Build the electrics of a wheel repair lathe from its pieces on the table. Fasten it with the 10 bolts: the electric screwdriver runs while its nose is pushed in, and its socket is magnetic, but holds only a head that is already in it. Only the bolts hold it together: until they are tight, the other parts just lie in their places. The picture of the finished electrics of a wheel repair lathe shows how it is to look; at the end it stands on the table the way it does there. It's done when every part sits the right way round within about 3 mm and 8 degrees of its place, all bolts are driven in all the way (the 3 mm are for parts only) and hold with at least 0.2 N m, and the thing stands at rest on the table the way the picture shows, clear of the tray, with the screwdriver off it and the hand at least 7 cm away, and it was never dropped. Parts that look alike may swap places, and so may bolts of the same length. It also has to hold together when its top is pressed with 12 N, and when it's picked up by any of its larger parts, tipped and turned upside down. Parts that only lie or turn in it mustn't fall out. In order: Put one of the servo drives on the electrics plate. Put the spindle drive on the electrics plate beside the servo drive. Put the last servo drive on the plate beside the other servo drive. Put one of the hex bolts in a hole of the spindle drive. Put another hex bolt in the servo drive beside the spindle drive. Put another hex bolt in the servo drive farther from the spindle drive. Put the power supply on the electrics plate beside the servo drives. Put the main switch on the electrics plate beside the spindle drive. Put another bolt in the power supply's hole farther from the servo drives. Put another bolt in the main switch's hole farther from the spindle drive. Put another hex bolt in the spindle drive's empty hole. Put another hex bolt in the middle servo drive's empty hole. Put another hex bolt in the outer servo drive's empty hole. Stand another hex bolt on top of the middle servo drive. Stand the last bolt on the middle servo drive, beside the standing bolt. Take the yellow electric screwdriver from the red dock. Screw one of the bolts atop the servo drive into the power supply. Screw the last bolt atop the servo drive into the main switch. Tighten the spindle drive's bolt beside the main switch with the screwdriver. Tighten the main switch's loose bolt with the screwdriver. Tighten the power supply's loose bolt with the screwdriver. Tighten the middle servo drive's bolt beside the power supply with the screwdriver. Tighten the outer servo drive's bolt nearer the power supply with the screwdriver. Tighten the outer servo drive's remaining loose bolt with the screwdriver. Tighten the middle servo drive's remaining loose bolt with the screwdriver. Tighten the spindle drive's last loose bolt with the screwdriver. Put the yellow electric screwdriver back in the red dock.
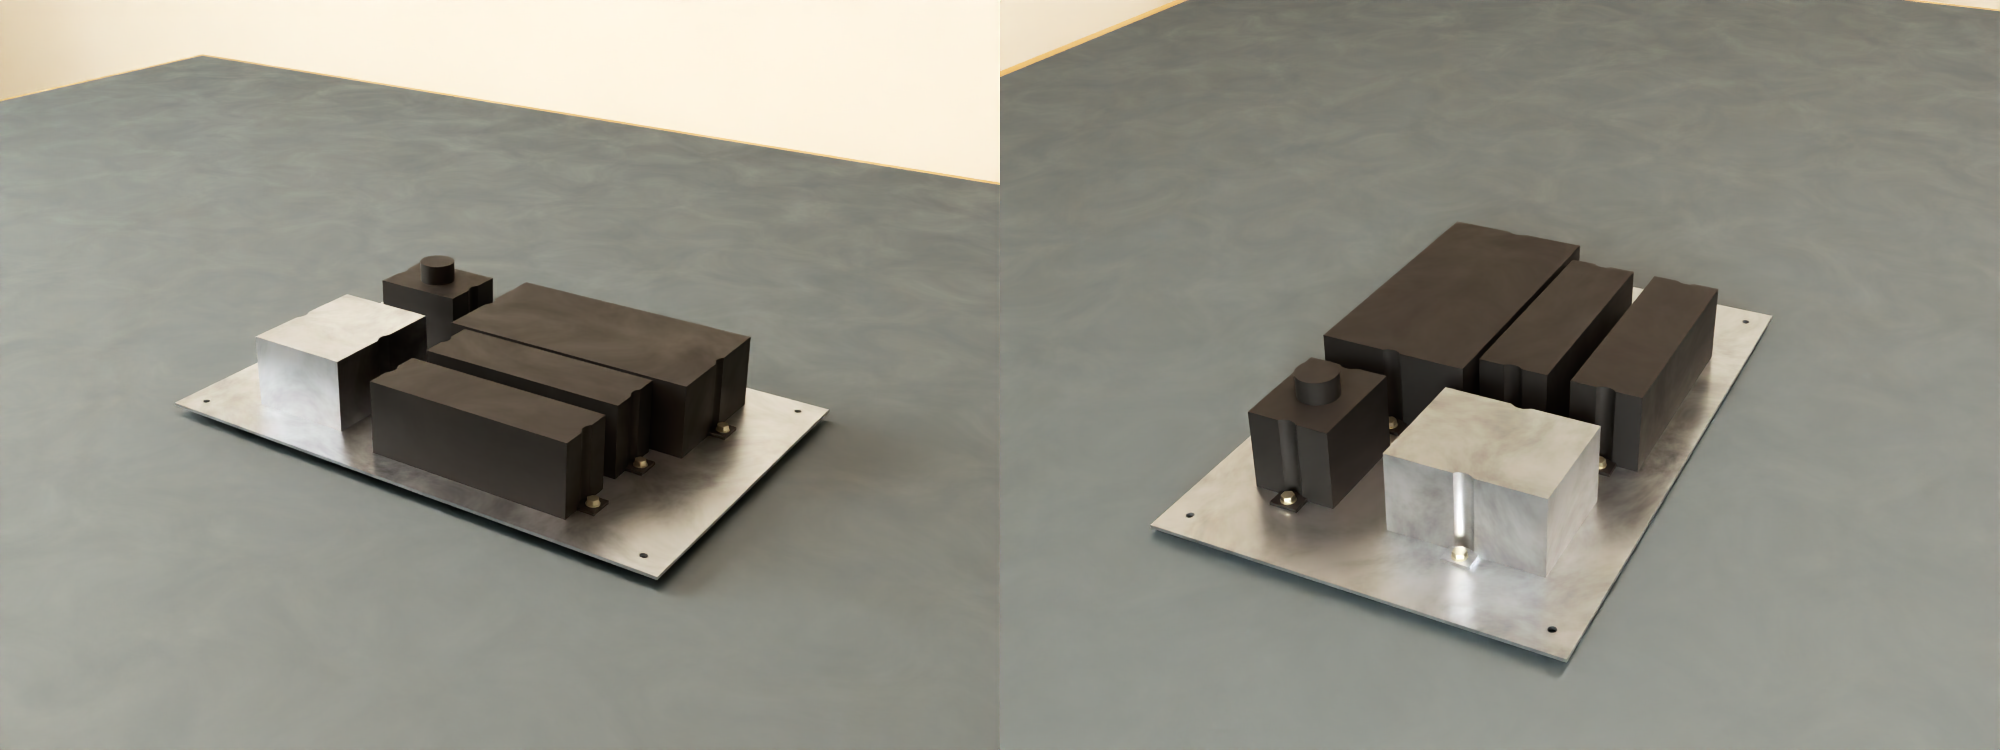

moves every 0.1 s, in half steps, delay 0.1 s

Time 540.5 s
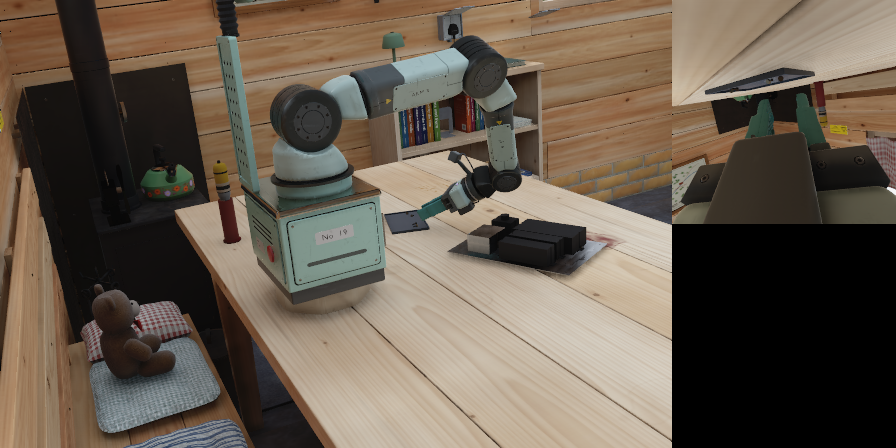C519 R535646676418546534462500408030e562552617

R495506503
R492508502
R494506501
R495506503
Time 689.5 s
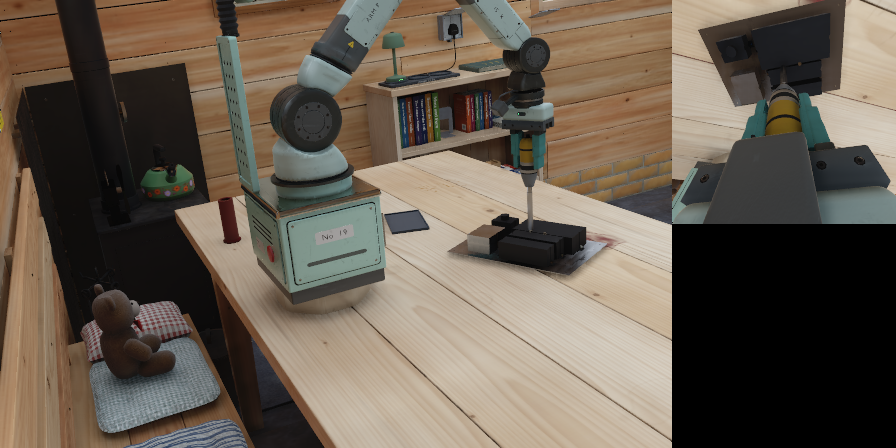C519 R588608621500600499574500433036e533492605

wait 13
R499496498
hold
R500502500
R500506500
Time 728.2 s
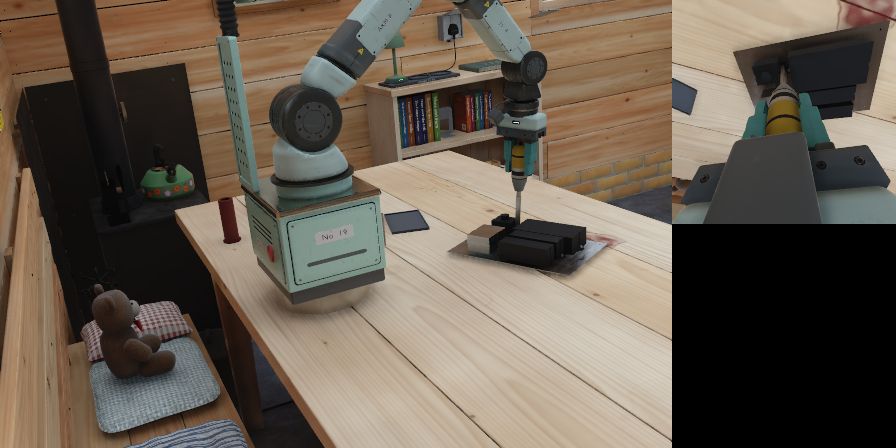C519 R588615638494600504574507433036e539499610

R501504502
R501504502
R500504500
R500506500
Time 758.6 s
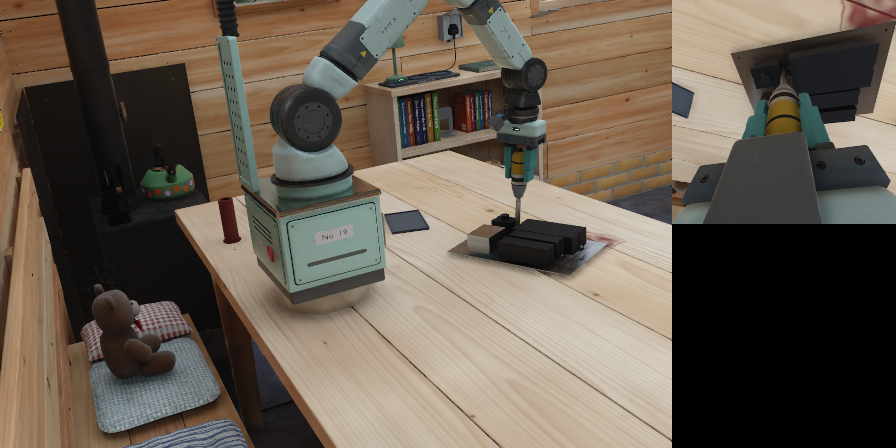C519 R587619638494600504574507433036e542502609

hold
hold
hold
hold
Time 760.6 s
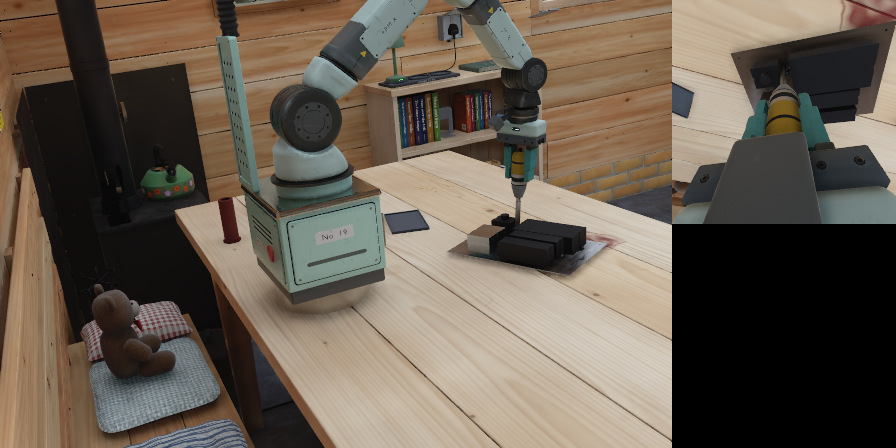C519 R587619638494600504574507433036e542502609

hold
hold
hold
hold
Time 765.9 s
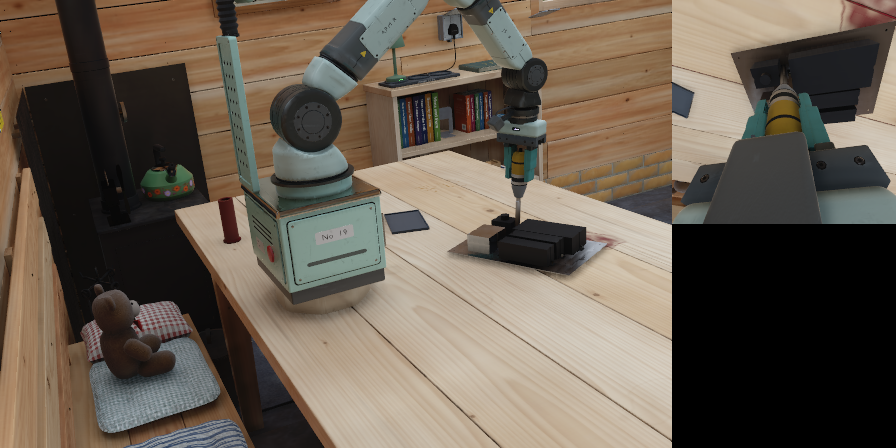C519 R587619638494600504574507433036e542502609

hold
hold
hold
hold
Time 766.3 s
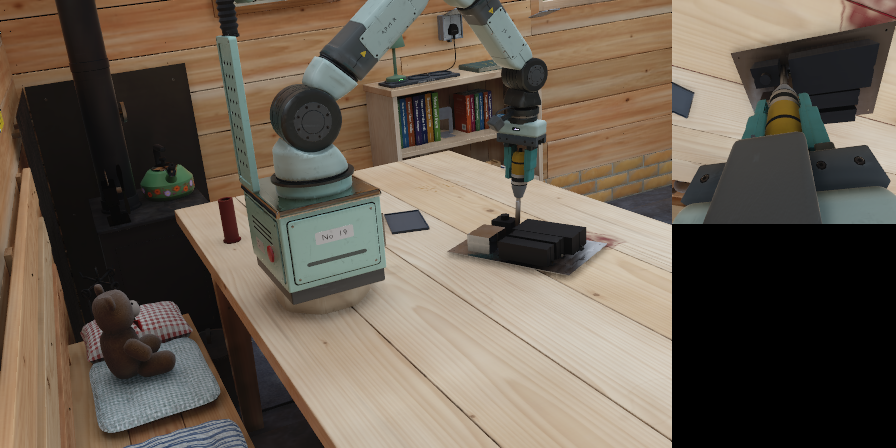C519 R587619638494600504574507433036e542502609

hold
hold
hold
hold
hold
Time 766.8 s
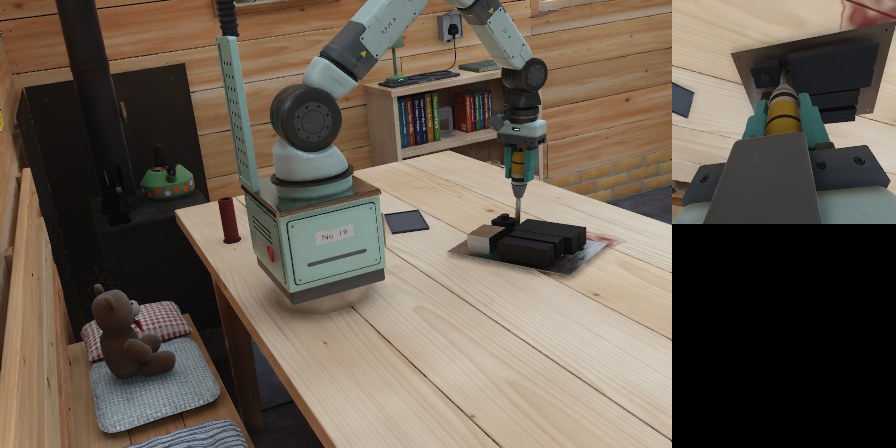C519 R587619638494600504574507433036e542502609

hold
hold
hold
hold
hold
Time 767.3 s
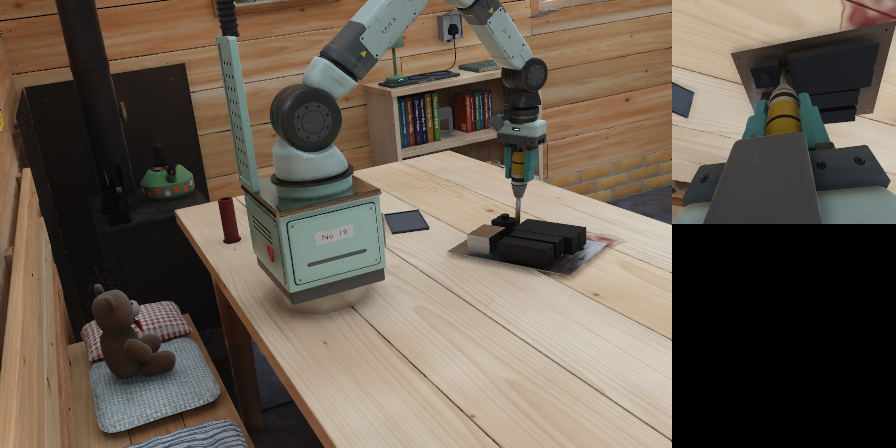C519 R587619638494600504574507433036e542502609

hold
hold
hold
hold
hold
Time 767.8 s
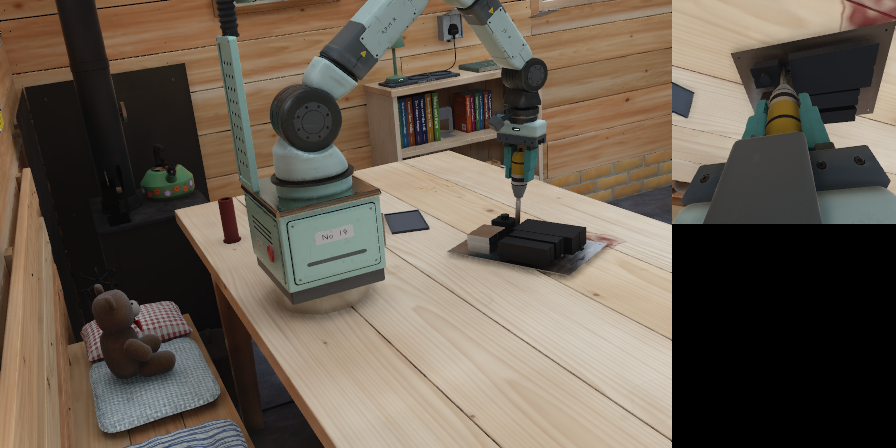C519 R587619638494600504574507433036e542502609

hold
hold
hold
hold
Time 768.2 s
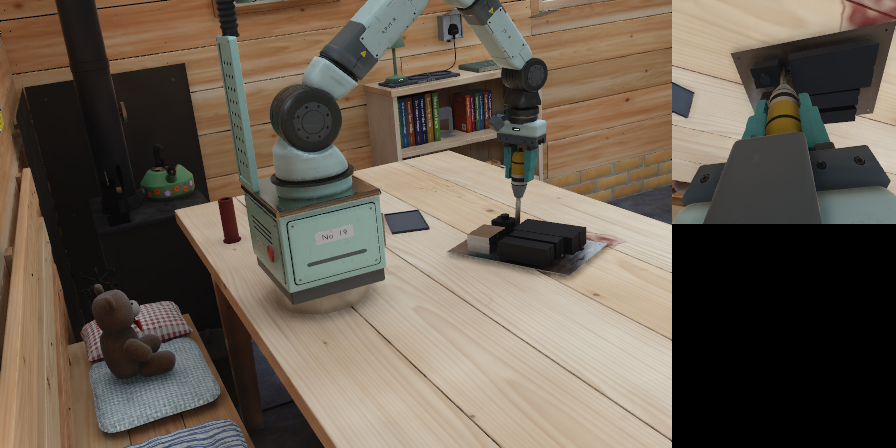C519 R587619638494600504574507433036e542502609

hold
hold
hold
hold
hold
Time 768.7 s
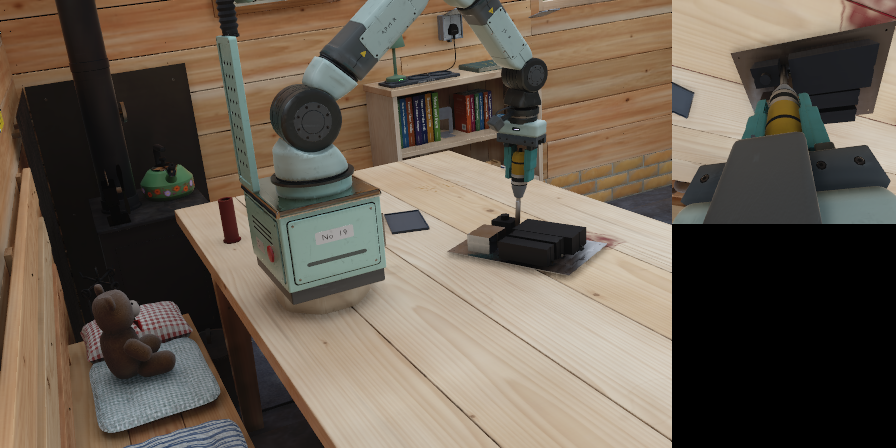C519 R587619638494600504574507433036e542502609

hold
hold
hold
hold
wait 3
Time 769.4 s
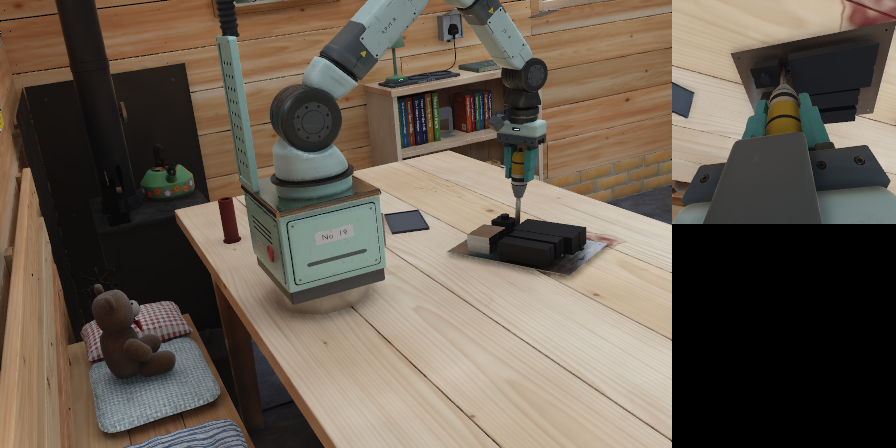C519 R587619638494600504574507433036e542502609

hold
hold
hold
hold
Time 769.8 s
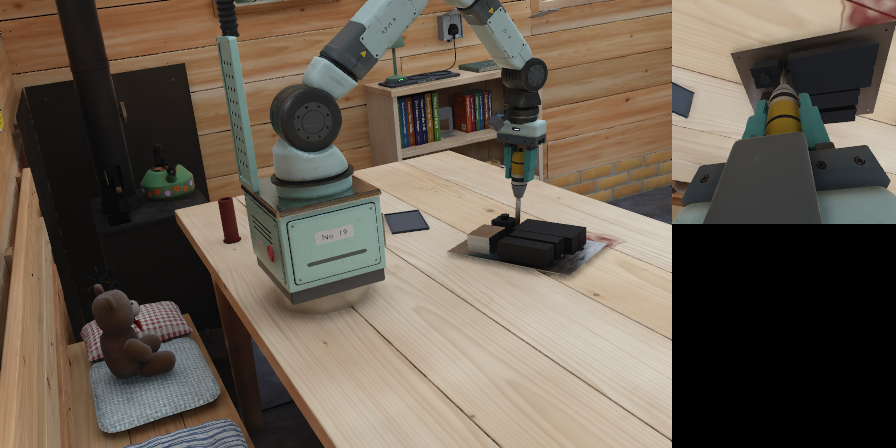C519 R587619638494600504574507433036e542502609

hold
hold
hold
hold
hold
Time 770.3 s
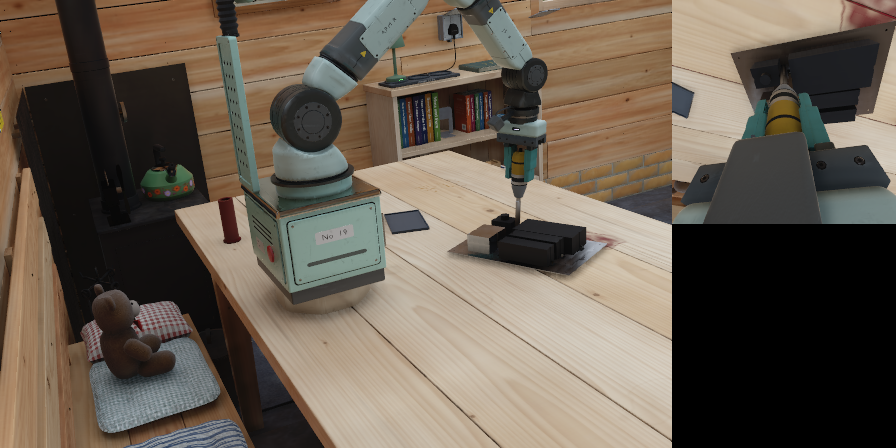C519 R587619638494600504574507433036e542502609

hold
hold
hold
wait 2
R499502498
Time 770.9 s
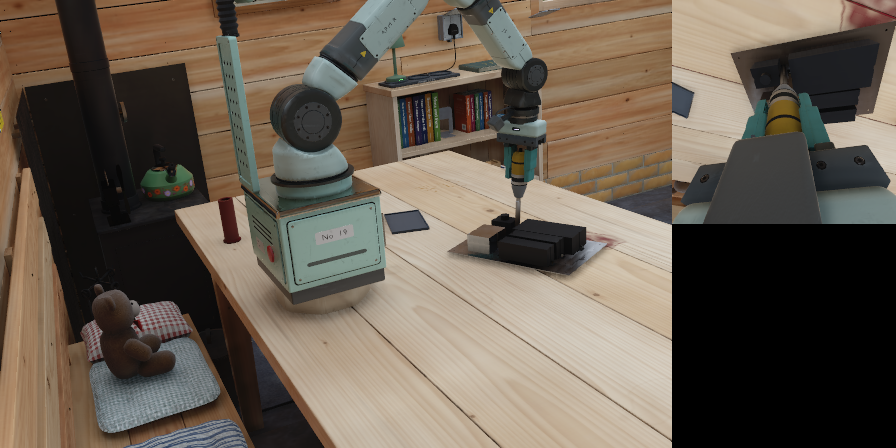C519 R587619638494600504574507433036e542502609

R499496498
R501492497
R502488499
R502472499
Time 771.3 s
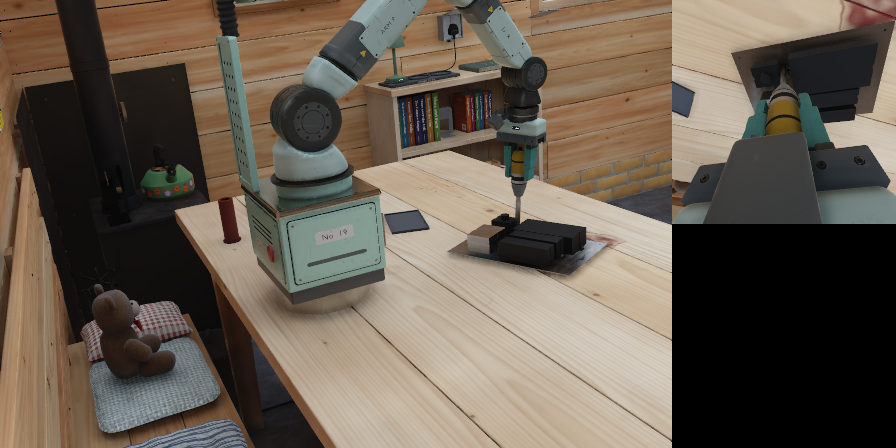C519 R587618638494600504574507433036e541501608

R502458499
R502456499
R502456499
R498466501497500499500
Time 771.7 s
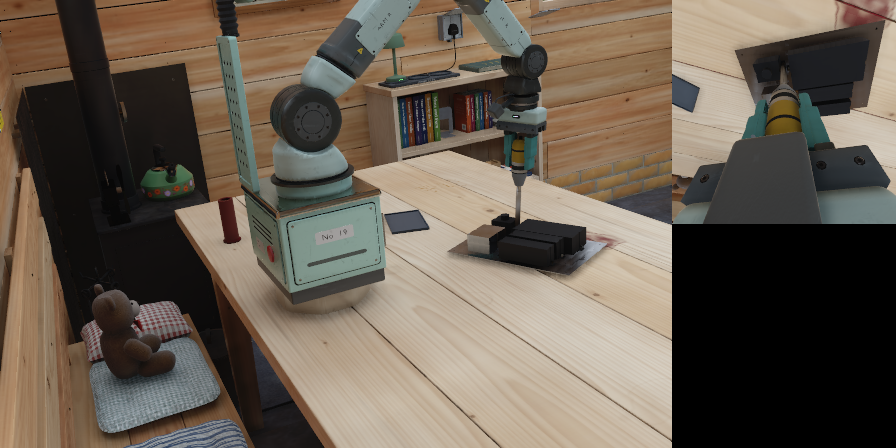C519 R588611638494600504574507433036e538497607

R495474503495500494500
R487482502490500489500
R482484504488500486500
R482496504490500489500
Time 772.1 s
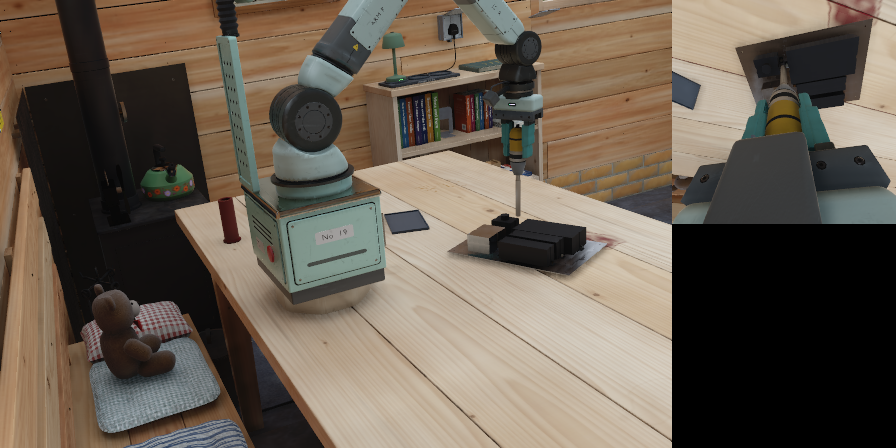C519 R586605638499600500574501433036e533493609

R487506504495500494500
hold
hold
hold
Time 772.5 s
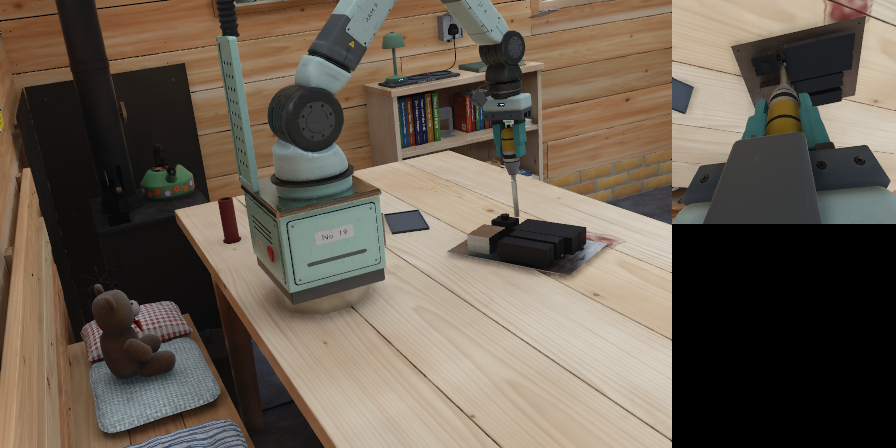C519 R584606639504600495574493433036e529491612

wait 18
R496504497499500498500
R492510493
R494516492
R498524492
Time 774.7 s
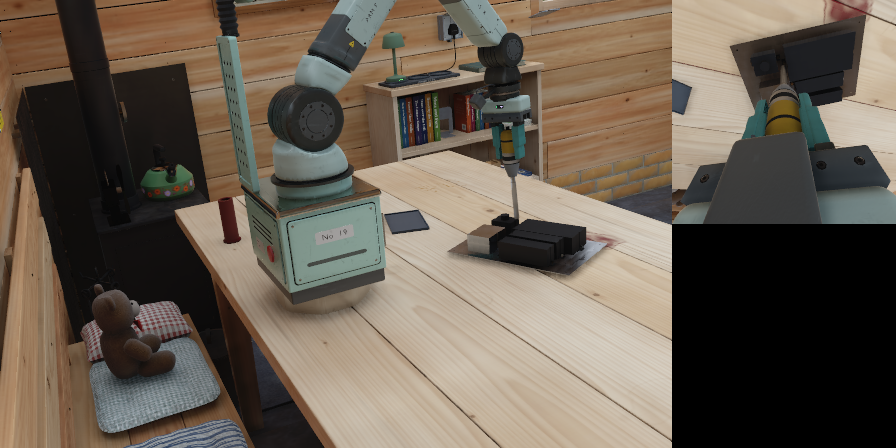C519 R583607638505600495574493433036e529491613

R500532496
R500534496
R501526497
R500518500502500499500
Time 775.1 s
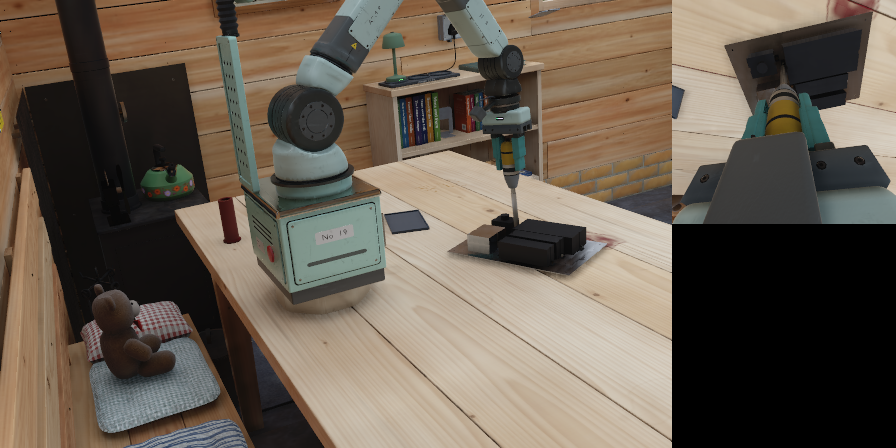C519 R583613637505600495574493433036e532494614

R500508500
hold
R500498500
hold
